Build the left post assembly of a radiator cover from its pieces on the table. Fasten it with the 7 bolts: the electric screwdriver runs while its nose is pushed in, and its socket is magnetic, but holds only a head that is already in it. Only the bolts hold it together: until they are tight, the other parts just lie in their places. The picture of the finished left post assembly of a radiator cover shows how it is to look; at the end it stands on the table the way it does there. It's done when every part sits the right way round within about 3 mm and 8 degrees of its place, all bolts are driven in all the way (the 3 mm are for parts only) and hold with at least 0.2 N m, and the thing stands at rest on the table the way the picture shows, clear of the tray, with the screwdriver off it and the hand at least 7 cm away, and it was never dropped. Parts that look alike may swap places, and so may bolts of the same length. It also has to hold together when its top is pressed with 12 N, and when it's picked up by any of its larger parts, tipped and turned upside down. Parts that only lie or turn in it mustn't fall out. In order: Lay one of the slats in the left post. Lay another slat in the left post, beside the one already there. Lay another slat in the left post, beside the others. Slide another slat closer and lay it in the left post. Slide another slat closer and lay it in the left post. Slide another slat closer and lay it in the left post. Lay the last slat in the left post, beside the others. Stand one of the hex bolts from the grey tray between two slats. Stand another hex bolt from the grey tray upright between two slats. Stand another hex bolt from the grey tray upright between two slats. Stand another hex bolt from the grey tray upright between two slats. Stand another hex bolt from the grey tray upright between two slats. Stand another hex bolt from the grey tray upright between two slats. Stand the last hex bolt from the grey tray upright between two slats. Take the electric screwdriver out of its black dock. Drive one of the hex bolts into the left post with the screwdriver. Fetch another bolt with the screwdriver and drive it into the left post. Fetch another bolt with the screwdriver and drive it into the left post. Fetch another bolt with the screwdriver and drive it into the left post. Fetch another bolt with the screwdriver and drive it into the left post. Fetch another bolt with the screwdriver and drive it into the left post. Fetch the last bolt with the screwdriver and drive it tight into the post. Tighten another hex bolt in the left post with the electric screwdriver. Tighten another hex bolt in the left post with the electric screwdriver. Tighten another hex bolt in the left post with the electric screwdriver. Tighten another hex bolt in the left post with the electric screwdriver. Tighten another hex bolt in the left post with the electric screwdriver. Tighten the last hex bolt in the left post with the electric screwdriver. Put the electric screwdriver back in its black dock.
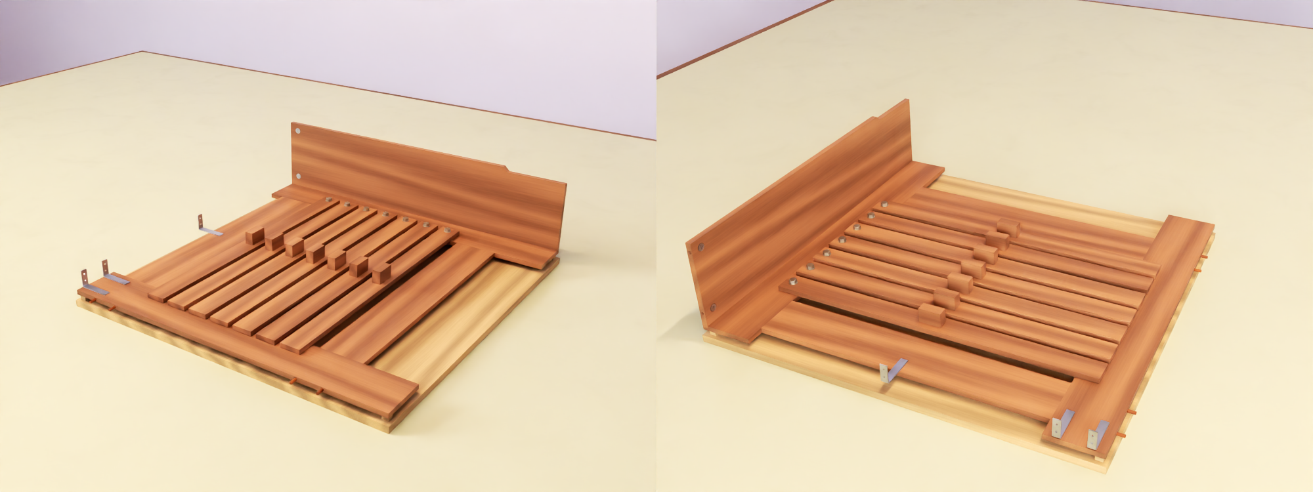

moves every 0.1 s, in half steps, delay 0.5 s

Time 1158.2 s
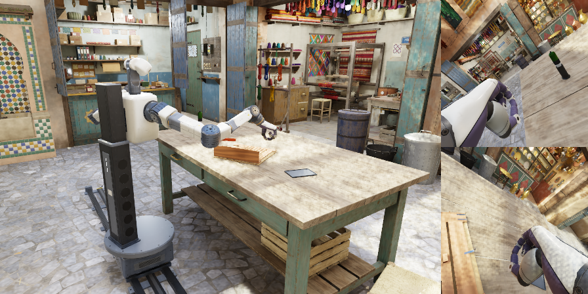C516 R572616689513599502598487517000t517539606i519552608m506543570r490541562l479539557e484593628 L363587865534591525426542447000t517459606i520450607m507456564r489457557l479459552e272598802

B508539489
B506533491
B504527492
B503519495
B502511497
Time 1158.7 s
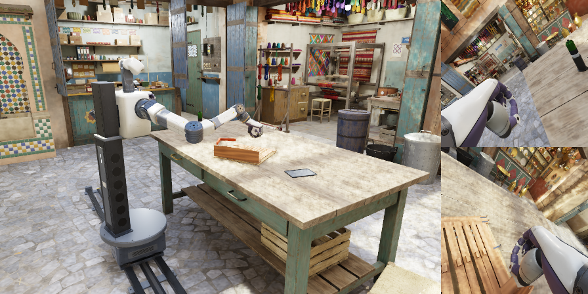C516 R554616704513599501599487511000t517539606i519552608m506543570r490541562l479539557e462593648 L356587892535591523423542452000t517459606i520450607m507456564r489457557l479459552e262598835

hold
hold
hold
hold
hold
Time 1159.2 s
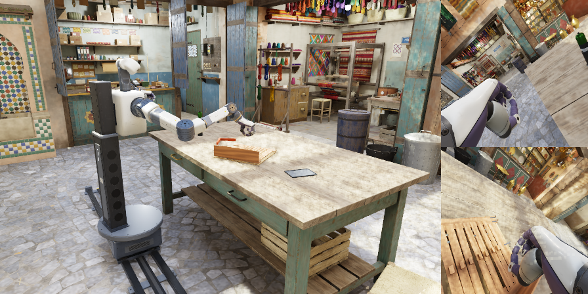C516 R544616711513599500599487507000t517539606i519552608m506543570r490541562l479539557e451593659 L353587906536591521422542454000t517459606i520450607m507456564r489457557l479459552e256598852

hold
hold
hold
hold
hold
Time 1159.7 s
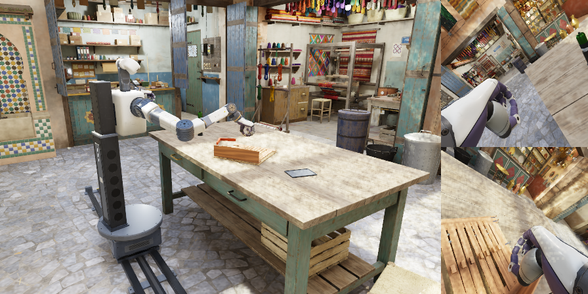C516 R544617711513599500599487507000t517539606i519552608m506543570r490541562l479539557e450593659 L353587906536591522422542454000t517459606i520450607m507456564r489457557l479459552e256598853

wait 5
R500504508500504500500
R501510518500510502500
R502518534502520504500
R506524550502528506500
R505528560502532508500
R505528562502534508500
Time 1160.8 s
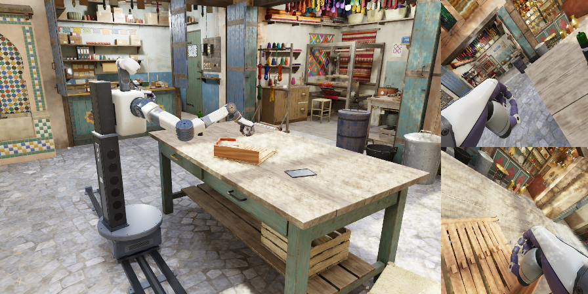C516 R544616712513599500599487507000t517539606i519552608m506543570r490541562l479539557e450593659 L353587907536591522422542454000t517459606i520450607m507456564r489457557l479459552e256598853

R503530564502538508500
R503532564500538508500
R503534564500536508500
R503538560500534506500
R504544546500528504500
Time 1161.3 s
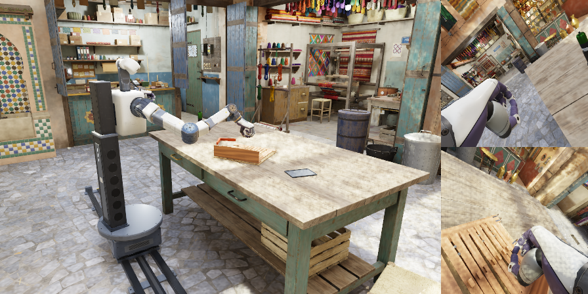C516 R545622723508600500599492485000t517539606i519552608m506543570r490541562l479539557e456600672 L353587907536591522422542454000t517459606i520450607m507456564r489457557l479459552e256598853

R503550530500518504500
R501548516500508502500
R502538506
R500524500
R500512498
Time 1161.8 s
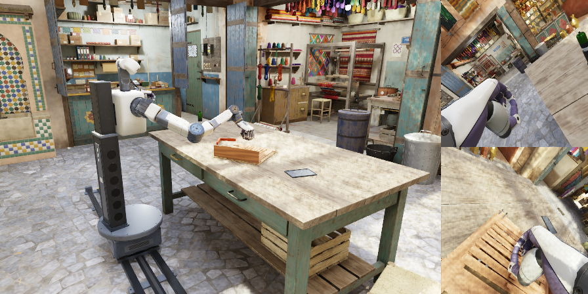C516 R546631739501600499589499455000t517539606i519552608m506543570r490541562l479539557e462605695 L353587907536591522422542454000t517459606i520450607m507456564r489457557l479459552e256598853

hold
hold
hold
hold
hold
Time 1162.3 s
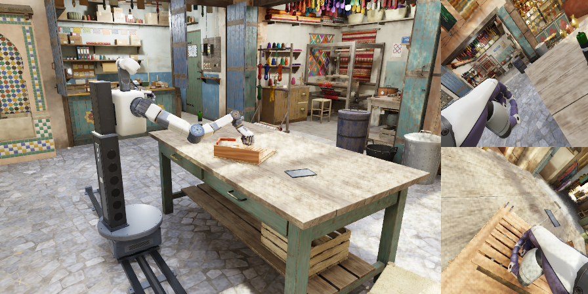C516 R546640741500600499587500450000t517539606i519552608m506543570r490541562l479539557e461608702 L353587907536591522422542454000t517459606i520450607m507456564r489457557l479459552e256598853

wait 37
R502502502
R507508514
R513516527
R511518525
R506518510
R500512500
R498510498502502500500
R500506500
R502506500
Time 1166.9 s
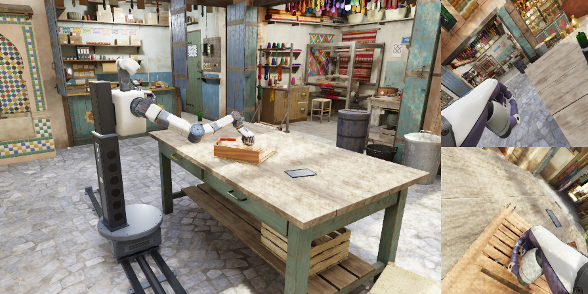C516 R547642744500600499587500450000t517539606i519552608m506543570r490541562l479539557e461608705 L353587907536591522422542454000t517459606i520450607m507456564r489457557l479459552e256598853

hold
hold
hold
hold
hold
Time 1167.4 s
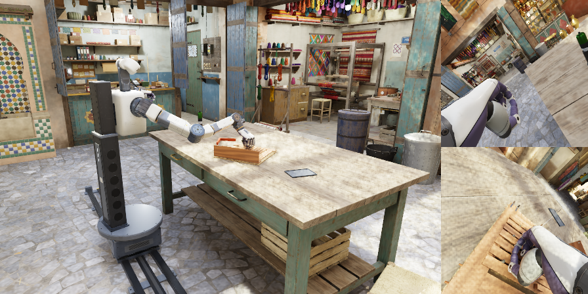C516 R548645745499600500586500449000t517539606i519552608m506543570r490541562l479539557e461609707 L353587907536591522422542454000t517459606i520450607m507456564r489457557l479459552e256598853

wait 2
Rt500501500i500499500
Rt500498500i500502500
Rt500496500i499504500
Rt500495500i499507500
Rt500498500m500500502r500500502l500500501
Rt500499500l500500502
Rm500500502
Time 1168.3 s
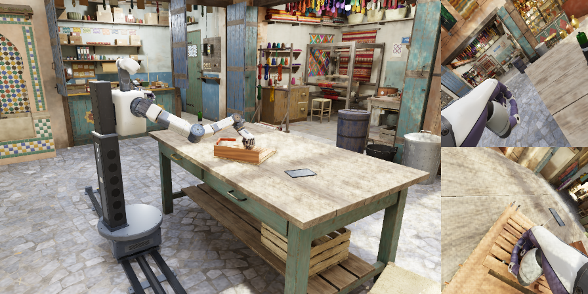C516 R548646745500600500586500449000t517539606i519552608m506543570r490541562l479539557e461609707 L353587907536591522422542454000t517459606i520450607m507456564r489457557l479459552e256598853

Rm500500502r500499502l500500502
Rm500500502
R498498500i500500499
R498496500
R500490498498498500500
R498480498
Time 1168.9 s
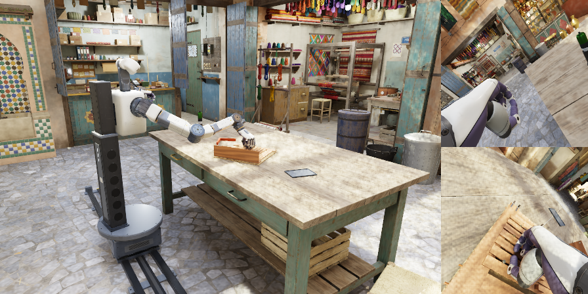C516 R548646745500600500586500449002t517535606i518559608m506543573r490540565l479539559e461609707 L353587907536591522422542454000t517459606i520450607m507456564r489457557l479459552e256598853

R496470494
R493464488
R491464482
R489468479
R491476482e501492474
R494488492
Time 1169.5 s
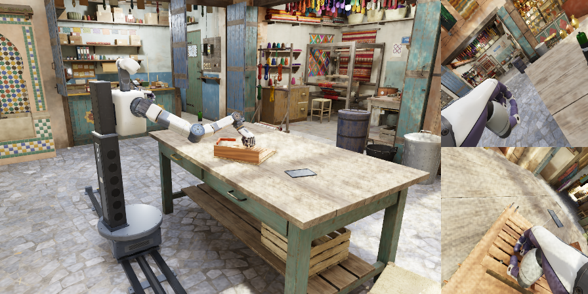C516 R548643745500600499587500450002t517535606i518559608m506543574r490540566l479539560e461609706 L353587907536591522422542454000t517459606i520450607m507456564r489457557l479459552e256598853

R498496498
hold
hold
hold
hold
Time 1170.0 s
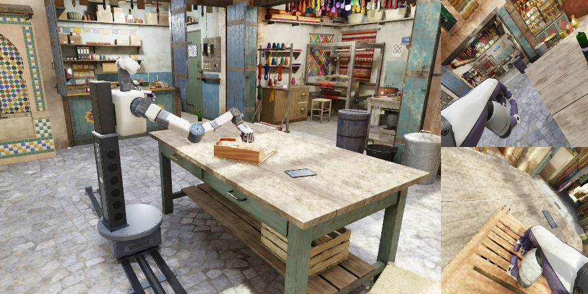C516 R545635740500600499587500450002t517535606i518559608m506543574r490540566l479539560e462607701 L353587907536591522422542454000t517459606i520450607m507456564r489457557l479459552e256598853

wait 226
R498494500
R494478500500494500500
R490462500500484500500
R482456501500472500500
R476454503502466500500
R472456503502462500500
R472456503500462500500
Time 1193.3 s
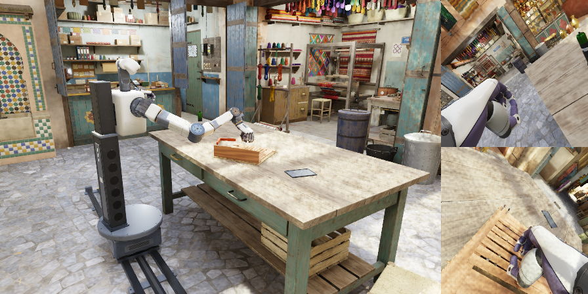C516 R545634741500600499587500450002t517535606i518559608m506543574r490540566l479539560e462606700 L353587907536591522422542454000t517459606i520450607m507456564r489457557l479459552e256598853

R472458503500462500500
R472458503500462500500
R472456503502460502500
R472458503502460502500
R474458503500462500500
